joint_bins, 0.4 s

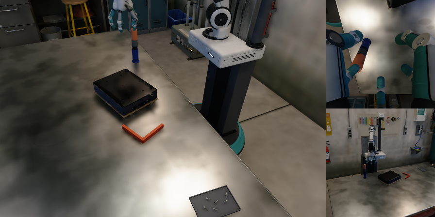R joints 23 13 104 0 63 30, 515 -196 268, 0 -1 -100, 59 -80 1, 95, tips 0 -61 147, 51 -17 147, 31 42 147, -31 43 147, -51 -17 147. Torso joints 623. Base. Camera 875 1030 773, -34 -68 -65, -91 42 2

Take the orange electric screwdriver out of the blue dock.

159 115 153 128 114 115 112 128 138 128 121 130 128 125 123 128 131 123 128 135 130 128 128 128 128 128
